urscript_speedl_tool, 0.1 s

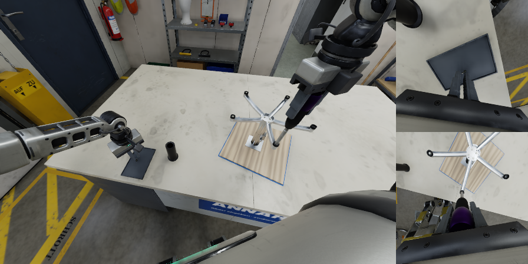R 247 233 262, 0 100 0, 95 0 31, 37. L -270 538 317, 0 100 0, -73 0 -68, 8. Base. Head -18 50. Camera 572, 0 77 64, 100 0 0

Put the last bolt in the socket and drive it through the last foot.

speedl(in_tool([0.000, 0.000, 0.000, 0.00, 0.00, 0.00]), a=5) # right
rq_move(193) # right
speedl(in_tool([-0.011, -0.001, -0.006, 0.00, 0.00, 1.17]), a=5) # left
rq_move(234) # left
set_base([0.000, 0.000, 0.00])
set_head([0.00, 0.00])
